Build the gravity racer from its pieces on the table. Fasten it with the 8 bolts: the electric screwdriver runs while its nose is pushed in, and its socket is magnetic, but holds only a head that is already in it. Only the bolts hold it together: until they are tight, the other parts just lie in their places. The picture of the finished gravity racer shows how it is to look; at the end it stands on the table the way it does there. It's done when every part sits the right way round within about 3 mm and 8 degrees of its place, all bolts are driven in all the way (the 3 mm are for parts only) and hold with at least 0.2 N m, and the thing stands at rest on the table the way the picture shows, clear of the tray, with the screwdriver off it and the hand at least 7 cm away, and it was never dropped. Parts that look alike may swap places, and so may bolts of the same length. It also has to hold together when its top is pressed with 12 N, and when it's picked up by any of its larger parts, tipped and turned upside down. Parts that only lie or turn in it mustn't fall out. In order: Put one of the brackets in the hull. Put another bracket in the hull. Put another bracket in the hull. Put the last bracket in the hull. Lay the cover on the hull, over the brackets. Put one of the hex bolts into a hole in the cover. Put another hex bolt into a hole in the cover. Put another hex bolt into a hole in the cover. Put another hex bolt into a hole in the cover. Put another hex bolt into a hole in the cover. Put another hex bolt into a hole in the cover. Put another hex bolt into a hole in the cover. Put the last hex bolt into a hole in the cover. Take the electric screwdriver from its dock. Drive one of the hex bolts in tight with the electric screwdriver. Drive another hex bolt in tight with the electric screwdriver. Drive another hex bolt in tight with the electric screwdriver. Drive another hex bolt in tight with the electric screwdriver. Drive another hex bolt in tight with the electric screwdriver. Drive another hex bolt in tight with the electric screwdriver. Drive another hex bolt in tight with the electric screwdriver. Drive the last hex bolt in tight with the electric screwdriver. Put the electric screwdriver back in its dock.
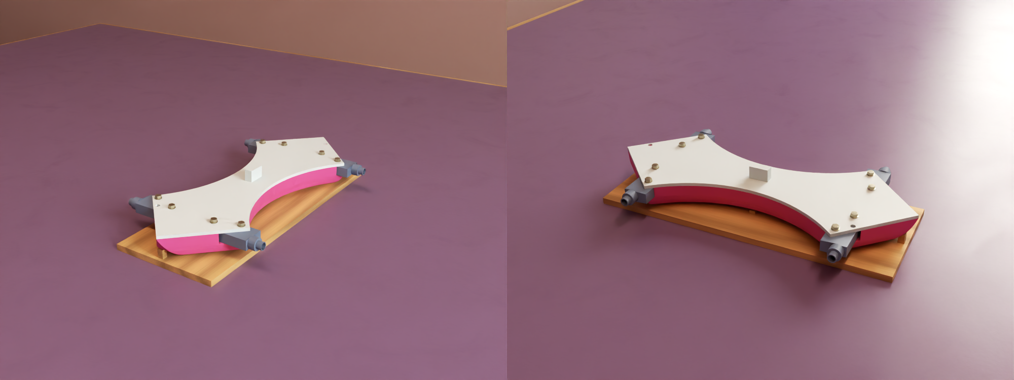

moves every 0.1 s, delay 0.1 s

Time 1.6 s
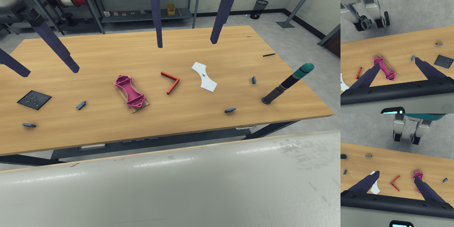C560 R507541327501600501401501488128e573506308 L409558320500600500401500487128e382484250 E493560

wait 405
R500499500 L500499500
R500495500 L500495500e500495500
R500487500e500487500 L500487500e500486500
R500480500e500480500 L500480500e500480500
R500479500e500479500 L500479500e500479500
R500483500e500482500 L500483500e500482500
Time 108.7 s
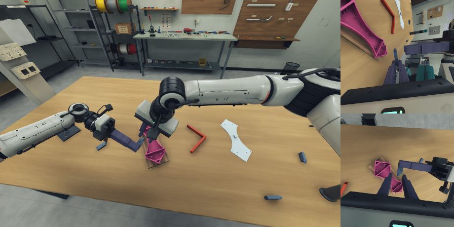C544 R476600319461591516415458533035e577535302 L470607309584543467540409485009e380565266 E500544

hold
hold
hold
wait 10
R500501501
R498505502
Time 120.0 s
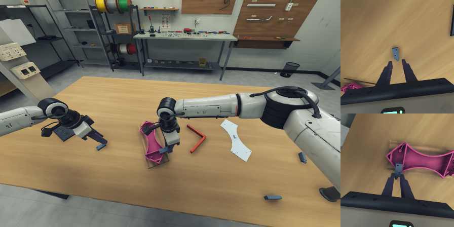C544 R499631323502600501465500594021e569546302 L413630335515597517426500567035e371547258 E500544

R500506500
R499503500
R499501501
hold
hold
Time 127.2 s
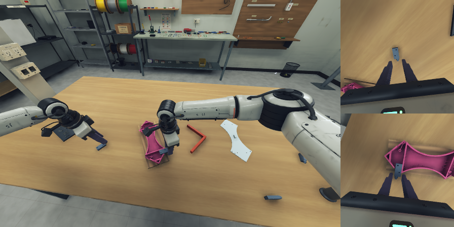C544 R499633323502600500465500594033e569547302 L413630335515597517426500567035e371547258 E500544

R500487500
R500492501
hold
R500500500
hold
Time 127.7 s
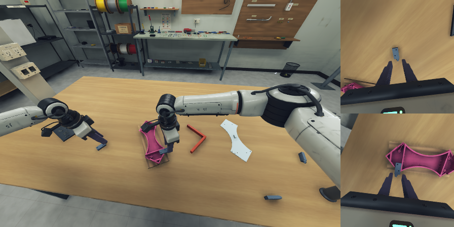C544 R499628323502600500465500594033e569544303 L413630335515597517426500567035e371547258 E500544

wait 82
L500504500
L500509500
L500514500
L501516500
L501514500
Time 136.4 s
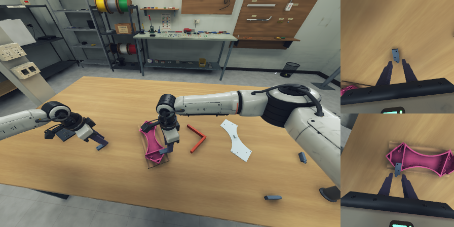C544 R499628323502600500465500594033e569544303 L413635335515598516426500567035e371548258 E500544

L500509500
L500504500
hold
hold
L500500500500500500477
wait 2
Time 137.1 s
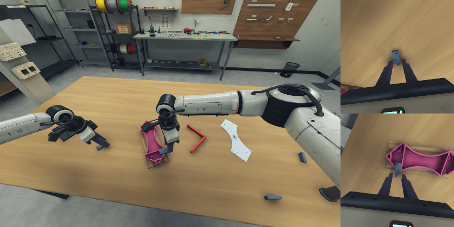C544 R499628323502600500465500594033e569544303 L413638335515597517426500567035e372550259 E500544

hold
hold
hold
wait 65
R500498500 L500499500
R500494500 L500495500
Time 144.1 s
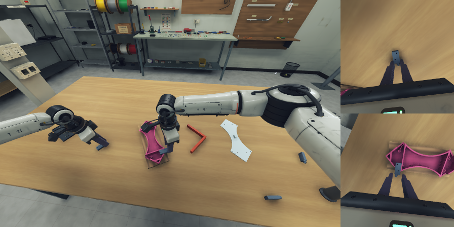C544 R499627323502600500465500594033e570544303 L413638335515597516426500567021e372550259 E500544

R503488499500501500491 L500490500500502500500
R509482496 L500483500501507502500
R517479492500502500500 L501479499501513504500
R527482486500503500500 L505479497501521506500
R536488481500504500500 L509481496502527507500
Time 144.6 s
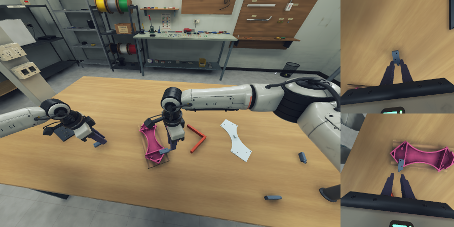C544 R507618319501600501468500595024e579539301 L414629335513598515441495581021e371547259 E500544

R541495478499504500500 L514486494501530507500
R542499476499504500500e541494484 L517490493501531507500e504494509
R543500476499504499500 L518493492501532507500
R543500478499504499500 L518494492501532507500
R543501478499505500500 L518496492500532507500
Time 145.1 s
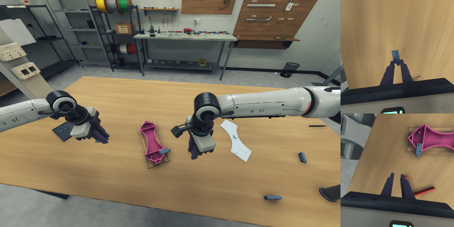C543 R529612307501600501476500597024e602531292 L423618331507599512499488599021e373540263 E500544

R543501479499505500500 L519497492500531507500
R544502480499504499500 L520498492499531506500
R545503479499504499500 L519498492499532506500
R545504478499504500500 L519497492499532505500
R544503478499504500500 L520497492498532505500e510495515
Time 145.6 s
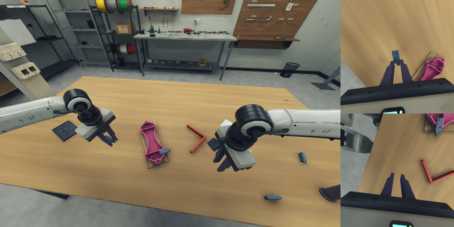C543 R554613295500600500484500599024e625532271 L433617326501600508558493581021e377540270 E500544

R544503479499504499500 L519498491497532505500
R544504480500504499500 L519499491497532505500
R544505478500504499500 L520499491497532505500
R543505477499504499500 L520498492497532504500
R542507478499504500500 L520499492497532503500
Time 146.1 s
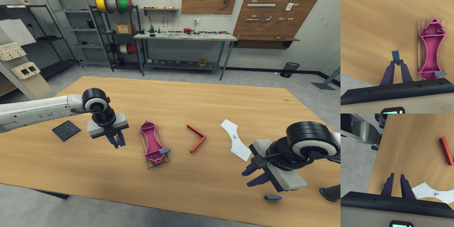C544 R579620283500600499492501600024e638539238 L445621321495600503595504532021e385544279 E500544

R540510480499504500500 L520500491496532503500
R534516482499504499500 L520500491495532504500
R526520486500503499500e498502470 L519500492495531503500e519496516
R516518493 L519500492495531503500
R507512497500501500500 L520500492494532502500
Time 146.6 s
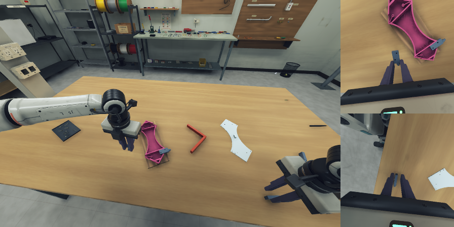C544 R595628274500600499498501600024e639540216 L456620316489599500595510471021e395542288 E500544

R502506499 L519501491493532502500
L518502492493532502500
R500500500 L518503493494532501500
L516507493493530501500
L513513495493528501500
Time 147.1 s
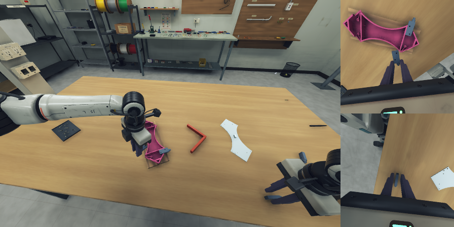C544 R595630274500600499498501600024e639540217 L465621312485599495564506424021e404543294 E500544

L509516497494524501500
L505514498497516500500
L502510499498509500500
L501505500499504500500
L500502500
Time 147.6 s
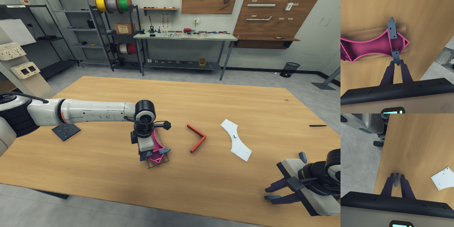C544 R595630274500600499498501600024e639540217 L468628311481598492536500407021e411546297 E500544

hold
hold
hold
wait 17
L500502500501501501500
L500505499
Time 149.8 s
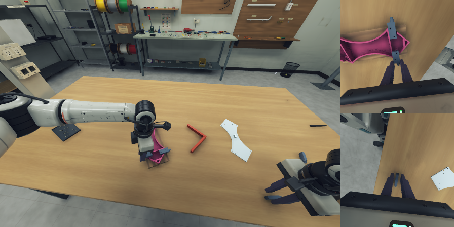C544 R595630274500600499498501600024e639540217 L468629311480598493535501406021e411547297 E500544

L500508499501500500500
L500508500501500500500
L500507500
L500506500
L500503501
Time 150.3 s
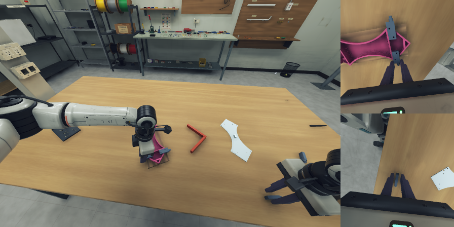C544 R595630274500600499498501600024e639540217 L468633311480598494535502406021e412548297 E500544

L500501501
hold
L500500501501500500500
hold
hold
L499500500
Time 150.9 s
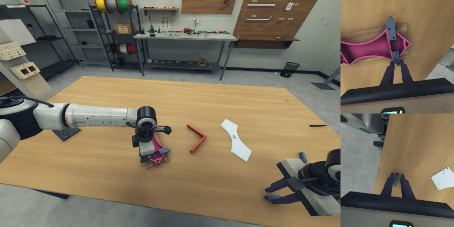C544 R595630274500600499498501600024e639540217 L468633311480598495535503406021e412549297 E500544

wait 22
L500500501500500500514
L500500501500500500512
hold
L500500500
hold
hold
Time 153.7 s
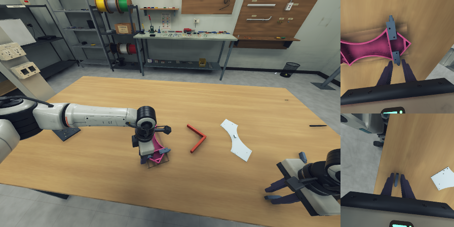C544 R595630274500600499498501600024e639540217 L468633311480598495535503406033e411549297 E500544

L500498500
L500494499
L500489499
L500487500
L500488500
L500493500
